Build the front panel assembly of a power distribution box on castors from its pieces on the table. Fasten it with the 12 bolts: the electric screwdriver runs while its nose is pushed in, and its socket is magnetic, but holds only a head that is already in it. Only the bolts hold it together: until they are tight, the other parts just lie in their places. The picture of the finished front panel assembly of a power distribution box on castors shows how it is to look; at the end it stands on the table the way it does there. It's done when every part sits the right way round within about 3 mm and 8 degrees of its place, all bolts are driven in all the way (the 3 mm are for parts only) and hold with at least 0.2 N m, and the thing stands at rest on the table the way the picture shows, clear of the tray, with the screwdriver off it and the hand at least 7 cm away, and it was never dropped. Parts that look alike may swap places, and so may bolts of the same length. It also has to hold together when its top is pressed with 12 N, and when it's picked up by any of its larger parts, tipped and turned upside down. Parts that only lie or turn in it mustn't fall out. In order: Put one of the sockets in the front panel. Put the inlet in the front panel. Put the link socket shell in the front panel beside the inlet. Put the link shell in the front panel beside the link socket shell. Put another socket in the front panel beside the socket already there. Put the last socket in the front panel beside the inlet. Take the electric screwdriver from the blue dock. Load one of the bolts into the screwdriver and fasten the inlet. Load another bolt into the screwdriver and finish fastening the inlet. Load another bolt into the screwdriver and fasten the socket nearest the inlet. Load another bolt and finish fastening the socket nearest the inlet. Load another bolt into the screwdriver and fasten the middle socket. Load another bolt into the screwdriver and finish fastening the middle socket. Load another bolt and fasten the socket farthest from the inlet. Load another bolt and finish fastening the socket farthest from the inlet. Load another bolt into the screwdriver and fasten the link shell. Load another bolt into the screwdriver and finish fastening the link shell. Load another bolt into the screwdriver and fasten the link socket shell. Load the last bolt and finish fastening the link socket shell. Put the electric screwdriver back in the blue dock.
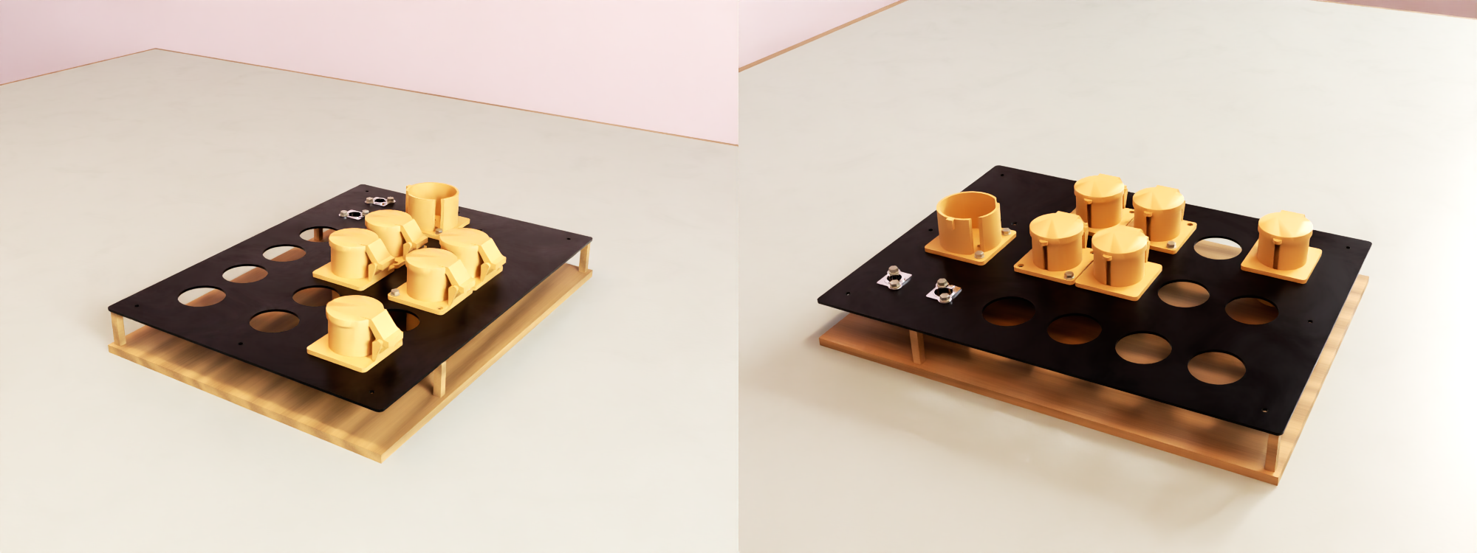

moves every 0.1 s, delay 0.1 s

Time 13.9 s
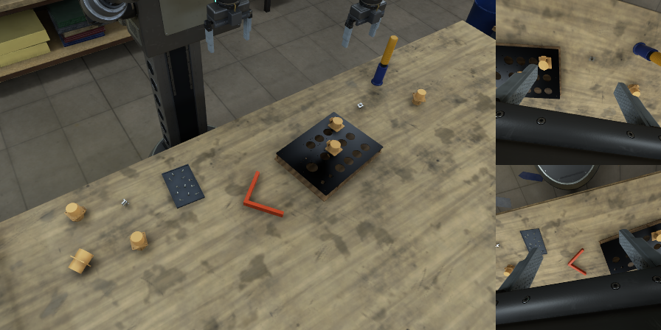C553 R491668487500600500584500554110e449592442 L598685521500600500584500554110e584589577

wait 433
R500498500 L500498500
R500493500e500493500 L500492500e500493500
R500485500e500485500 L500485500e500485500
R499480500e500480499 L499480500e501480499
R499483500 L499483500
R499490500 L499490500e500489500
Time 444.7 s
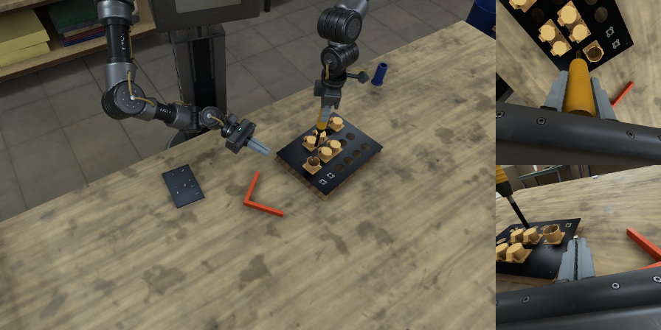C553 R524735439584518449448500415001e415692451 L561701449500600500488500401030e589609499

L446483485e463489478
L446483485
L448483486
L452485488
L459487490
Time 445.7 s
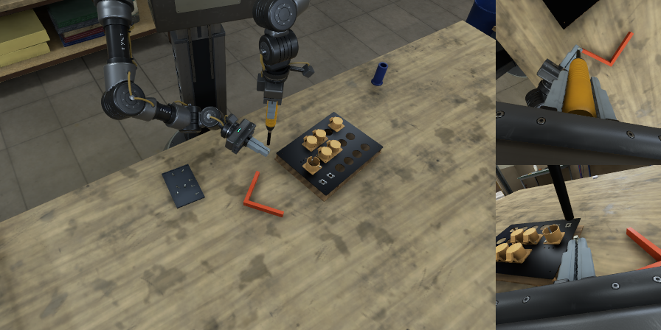C553 R524735439584518449448500415001e415692451 L522689439500600500488500401030e560603485

hold
hold
hold
hold
hold
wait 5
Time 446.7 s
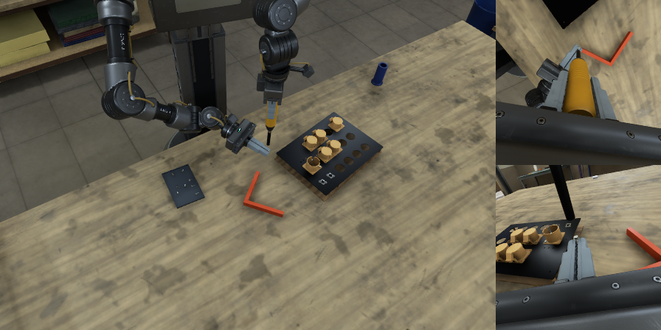C553 R524735439584518449448500415001e415692451 L522689439500600500488500401030e560603484

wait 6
L500500500
L500504500
L501508500
L502512500
L502512500
L502510500
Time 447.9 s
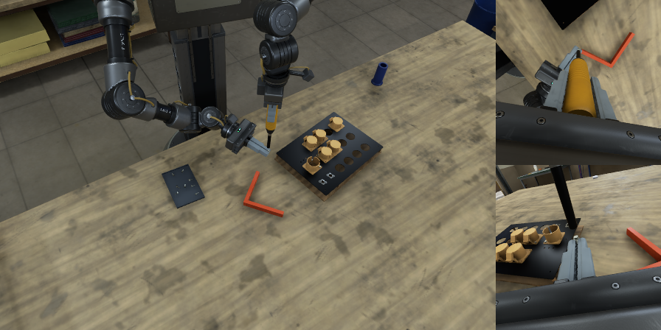C553 R524735439584518449448500415001e415692451 L523693439500600500488500401030e561605484

L501506500
L500503501
L499502501e499498500
L500501501
L500502500
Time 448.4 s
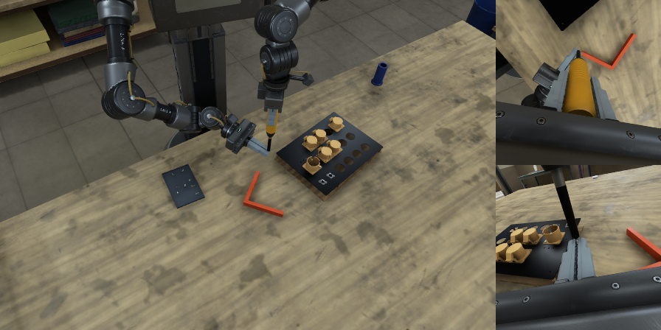C553 R524735439584518449448500415001e415692451 L523696439500600500488500401030e561607483

L500503500
L500504500
L500506501
L500506501
hold
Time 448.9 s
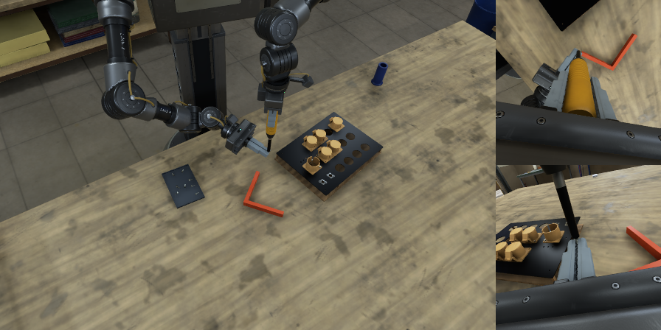C553 R524736439584519449448500415001e415692451 L523698439500600500488500401030e561607483

hold
L500500501
L500498501
L500497501
hold
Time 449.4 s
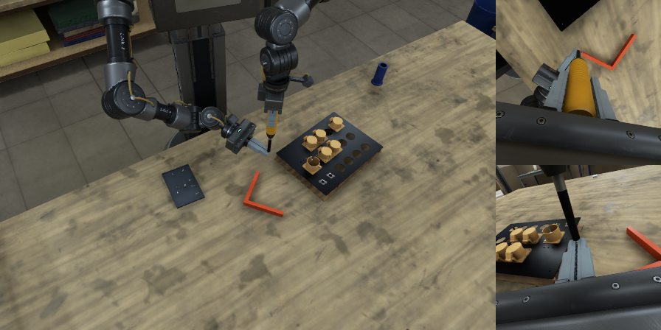C553 R524735439584519449448500415001e415692451 L523697439500600500488500401030e561607483

hold
L499500500
hold
hold
hold
R500499501
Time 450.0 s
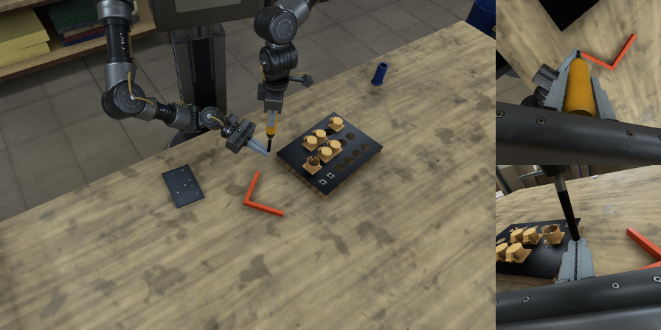C553 R524735439584518449448500415001e415692451 L523697439500600500488500401030e561607483

hold
hold
hold
R500499500500500500515
R500499500500500500509
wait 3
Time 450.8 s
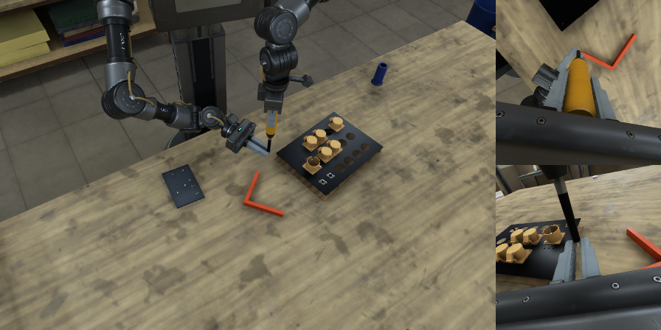C553 R524735439584518449448500415009e415692451 L523697439500600500488500401030e561607483

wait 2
R500500501500500500497
L500498500
L500496501
R500500500499500500509 L500494501
L500491501
L500490500
L500491500
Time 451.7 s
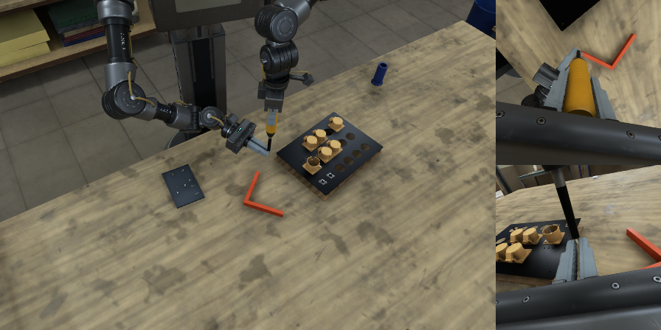C553 R524735439584518449448499415009e415692451 L523696439500600500488500401030e561606483

L499493500
hold
hold
hold
hold
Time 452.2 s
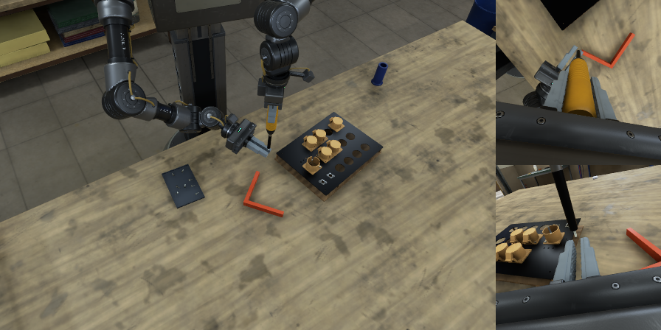C553 R524735439584518449448499415008e415692451 L523693439500600500488500401030e561605484

hold
hold
hold
hold
hold
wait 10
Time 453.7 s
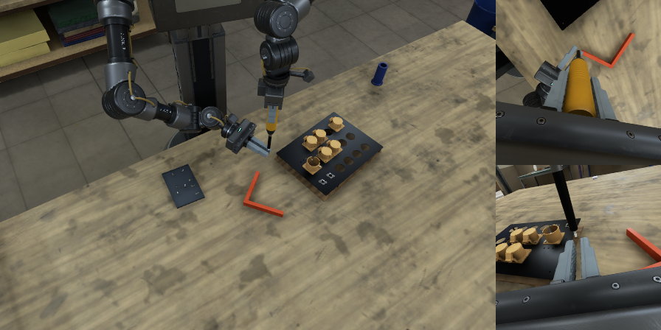C553 R524735439584518449448499415008e415692451 L523693439500600500488500401030e561605484

hold
hold
hold
hold
hold
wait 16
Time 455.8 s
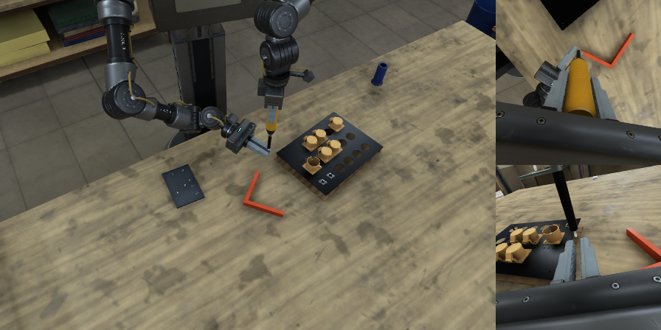C553 R524735439584518449448499415008e415692451 L523693439500600500488500401030e561605484

hold
hold
hold
hold
hold
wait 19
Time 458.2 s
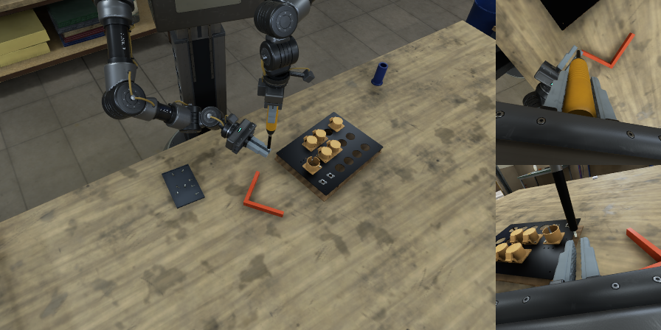C553 R524735439584518449448499415008e415692451 L523693439500600500488500401030e561605484

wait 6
R499500501 L501499501
R496499503 L504498502
R491498505501500500500 L510498503
R482497505503502501500 L521498505
R475498504507504503500 L533499507
R472500499511508505500 L543501509
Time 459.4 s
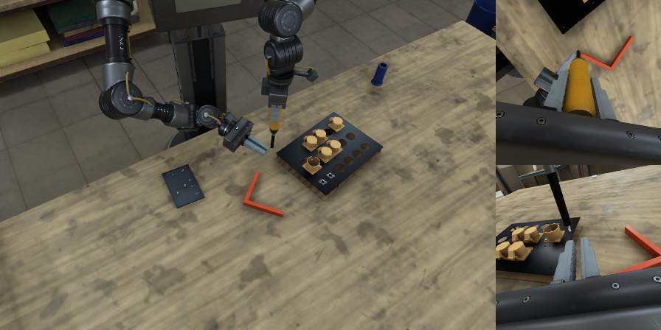C553 R520735440583519448447501415008e412692451 L527693440500600500488500401030e564604485

R474501493513510506500 L550504510e534499519
R475503491514511507500 L553506511
R475504490515511507500 L554506512
R474504490516512508500 L553506512
R475503491516512508500e482480489 L551506511
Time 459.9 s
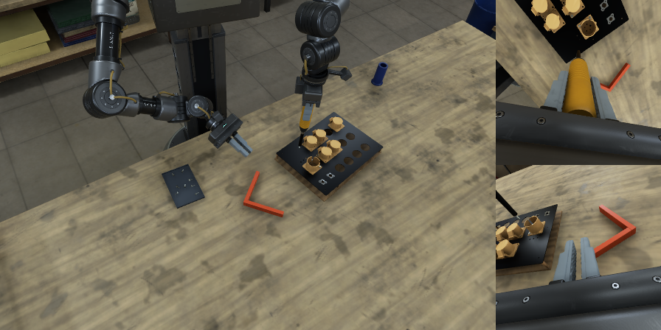C553 R507736438572539442434513426008e402688448 L551695444500600500488500401030e581605494

R476503492515511507500 L549506510
R476503492514510507500 L548506510
R476504493514510507500 L540509509e518504515
R477503493514510507500 L529514507
R478503494513509507500e499501501 L519517504
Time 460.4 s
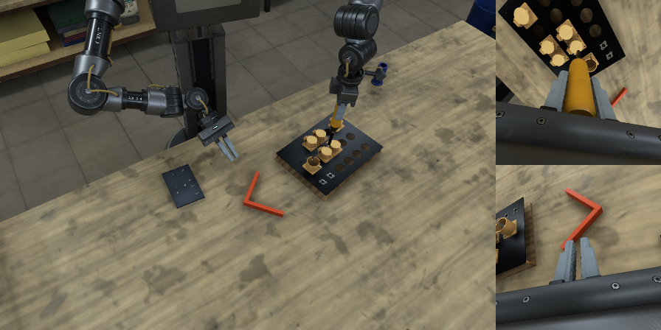C553 R495737433555561443419521445008e393682446 L575699449500600500488500401030e594608503

R476504493514510507500e509495496 L511520502
R476504493515510507500 L505520500
R474506493516511508500 L501518501
R473506493516512509500 L499514501
R474507494516512509500e516476486 L498509500
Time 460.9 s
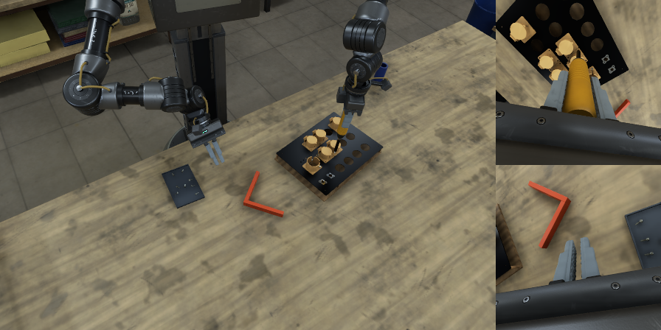C553 R484739430539578452409523464008e394681445 L581709450500600500488500401030e596614503

R475507495516512509500e512467483 L498505500
R475509495516512509500e508464484 L499502500
R475510495517512508500e506467487
R475511495516511508500e505470489 L499500501
R475510495516511508500e505473491
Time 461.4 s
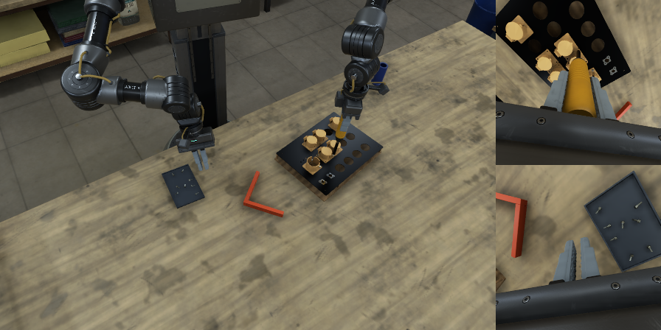C553 R471742427519593469402517489008e398667438 L580713449500600500488500401030e596616502

R476510496516511508500e506475493
R476512496516512507500e507480495
R478515496514511507500
R481517496512509506500
R488518499508505504500
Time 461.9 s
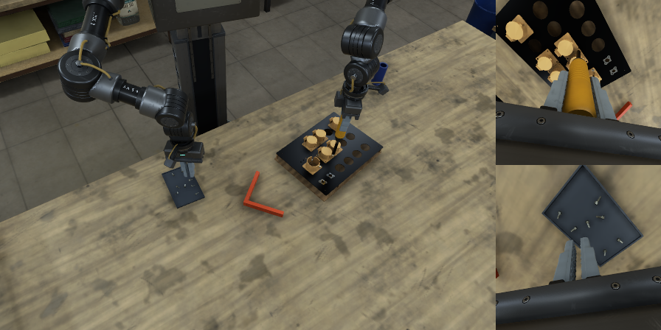C553 R459749425504600493401505512008e401657435 L580713450500600500488500401030e596616503

R494515499
R499509500
R500503501500500500500
hold
hold
